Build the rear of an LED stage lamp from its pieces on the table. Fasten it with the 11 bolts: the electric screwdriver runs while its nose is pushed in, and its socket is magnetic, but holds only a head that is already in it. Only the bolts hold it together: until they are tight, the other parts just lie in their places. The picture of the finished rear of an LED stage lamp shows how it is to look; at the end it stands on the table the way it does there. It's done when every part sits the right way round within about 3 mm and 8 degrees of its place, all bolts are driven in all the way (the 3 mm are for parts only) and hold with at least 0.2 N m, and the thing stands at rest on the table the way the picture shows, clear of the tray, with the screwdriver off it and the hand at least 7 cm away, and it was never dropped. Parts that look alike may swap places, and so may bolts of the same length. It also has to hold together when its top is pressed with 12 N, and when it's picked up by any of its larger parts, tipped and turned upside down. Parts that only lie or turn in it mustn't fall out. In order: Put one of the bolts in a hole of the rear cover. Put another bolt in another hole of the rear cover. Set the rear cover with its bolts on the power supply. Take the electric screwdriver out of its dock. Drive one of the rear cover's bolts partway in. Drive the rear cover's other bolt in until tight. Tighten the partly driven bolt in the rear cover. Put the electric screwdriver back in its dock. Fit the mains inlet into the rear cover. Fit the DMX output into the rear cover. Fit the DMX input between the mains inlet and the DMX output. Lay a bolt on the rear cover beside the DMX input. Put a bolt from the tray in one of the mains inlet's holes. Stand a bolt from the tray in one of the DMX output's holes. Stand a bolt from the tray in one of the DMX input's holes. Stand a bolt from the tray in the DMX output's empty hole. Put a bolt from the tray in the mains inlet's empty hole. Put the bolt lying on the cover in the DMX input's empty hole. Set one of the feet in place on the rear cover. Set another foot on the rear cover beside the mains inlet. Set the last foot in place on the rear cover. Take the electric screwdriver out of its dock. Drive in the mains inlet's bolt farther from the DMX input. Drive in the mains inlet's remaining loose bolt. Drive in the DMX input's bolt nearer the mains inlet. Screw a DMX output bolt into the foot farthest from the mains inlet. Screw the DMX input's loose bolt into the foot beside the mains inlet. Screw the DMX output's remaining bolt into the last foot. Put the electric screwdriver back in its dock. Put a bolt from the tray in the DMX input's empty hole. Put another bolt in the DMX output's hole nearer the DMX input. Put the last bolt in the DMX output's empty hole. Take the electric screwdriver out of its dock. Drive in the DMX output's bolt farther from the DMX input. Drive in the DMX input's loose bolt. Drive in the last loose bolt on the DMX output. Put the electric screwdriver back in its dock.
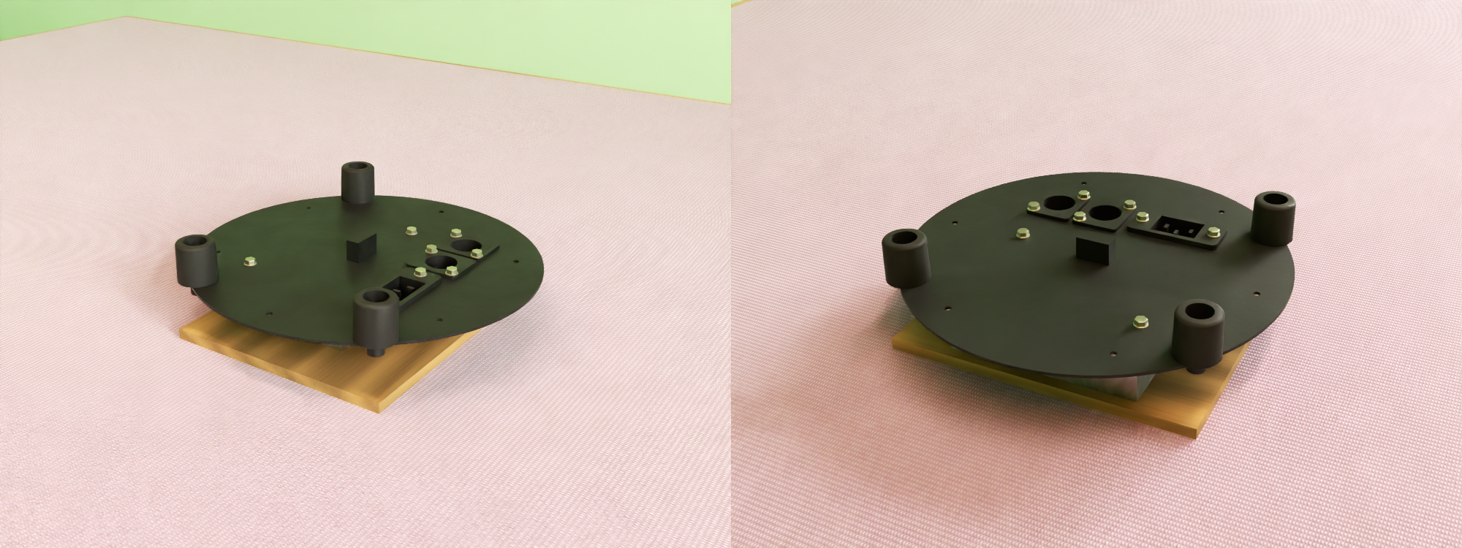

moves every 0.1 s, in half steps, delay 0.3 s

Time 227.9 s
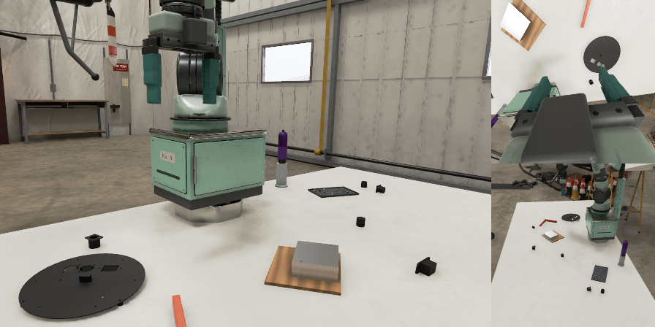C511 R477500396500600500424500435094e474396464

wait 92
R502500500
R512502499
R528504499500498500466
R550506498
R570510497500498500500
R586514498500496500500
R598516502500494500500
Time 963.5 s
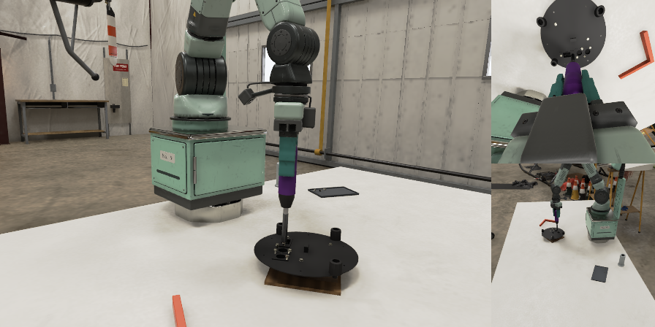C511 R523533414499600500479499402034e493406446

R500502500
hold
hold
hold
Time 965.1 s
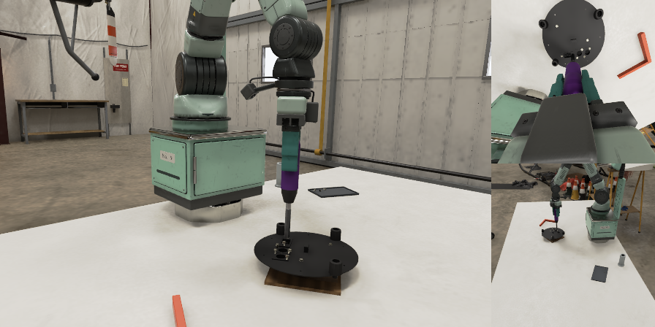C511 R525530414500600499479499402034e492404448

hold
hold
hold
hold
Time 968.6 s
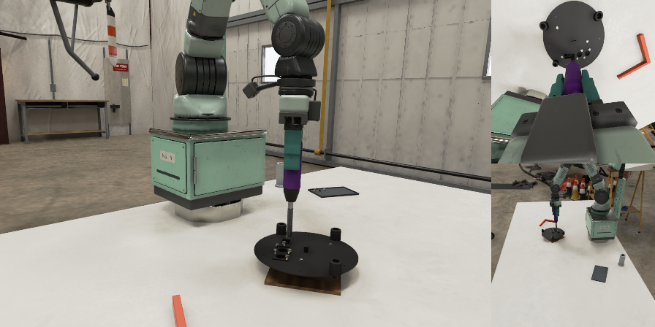C511 R525530414500600499479499402034e492405448

hold
hold
hold
hold
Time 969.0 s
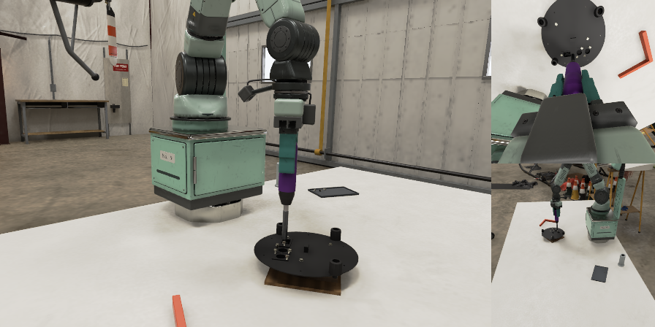C511 R523532414500600500479500402034e492405447

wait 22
R502500500
R502502500
R500504500
R500504500
R500504500
R500502500
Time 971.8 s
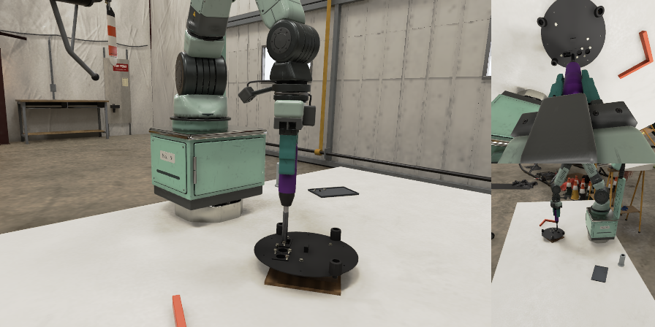C511 R523532414500600500479499402034e492405447

R500504500
R500498500
hold
hold
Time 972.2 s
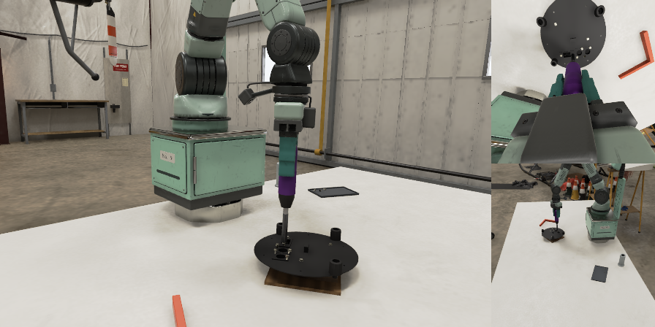C511 R523533414499600500479500402034e493406446

hold
hold
hold
hold
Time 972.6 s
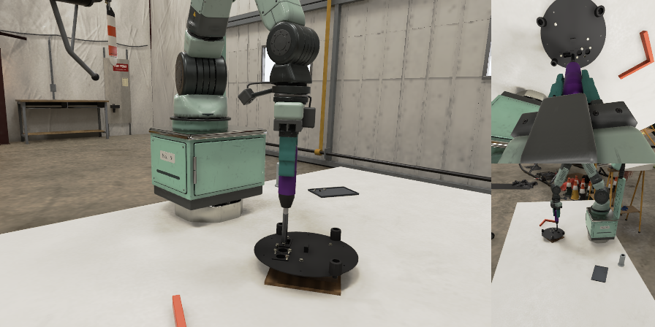C511 R523533414500600500479500402034e493406446

R500500500
R500502500
R500504500
R500508500
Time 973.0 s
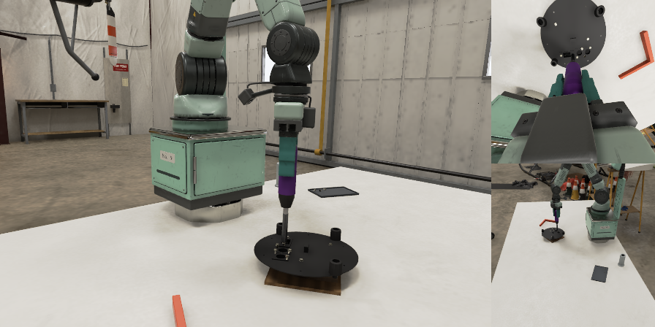C511 R523533414500600500479500402034e493406446

hold
hold
R500500500
R500496500
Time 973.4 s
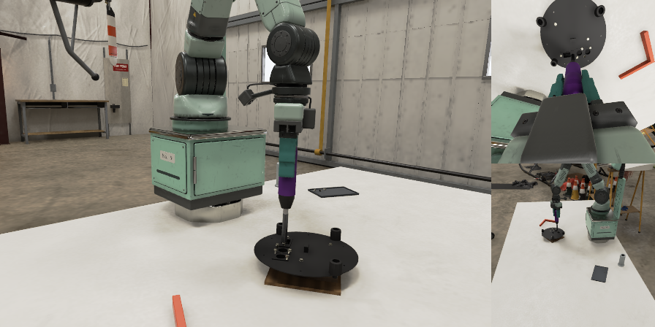C511 R523533414499600500479500402034e493406446

R500496500
hold
R502498500
R502498500
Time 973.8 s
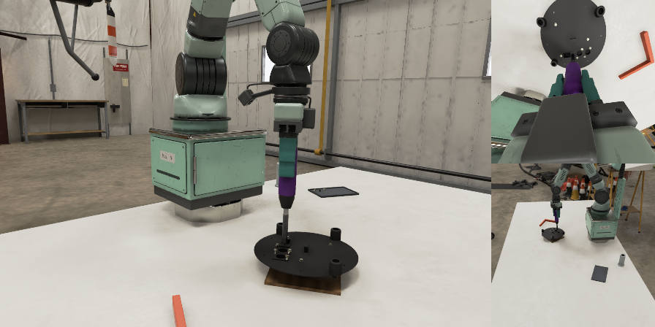C511 R523533414500600500479500402034e493406446

hold
R500500498
hold
hold
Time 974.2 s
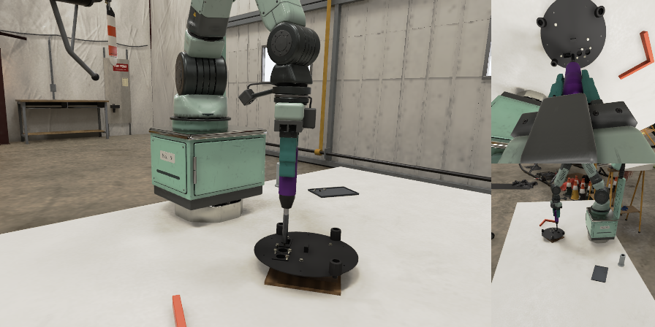C511 R523533414500600500479500402034e493406446

hold
hold
hold
hold
